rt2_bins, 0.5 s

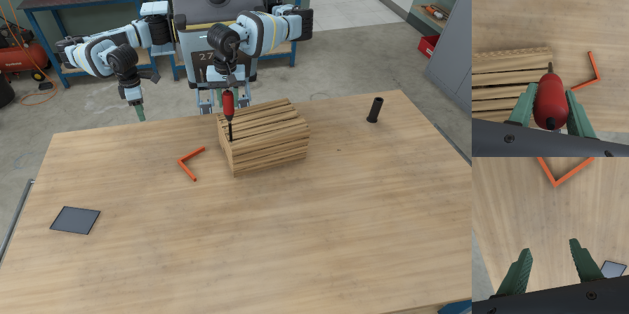R 430 -329 267, 0 0 -100, 99 16 0, 52. L 539 -25 343, 1 0 -100, -15 -99 0, 37. Base. Camera 1331 -89 931, -68 7 -73, 14 99 -4

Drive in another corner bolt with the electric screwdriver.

0 128 128 128 128 128 128 135 125 128 118 128 128 128 192 128 128 128
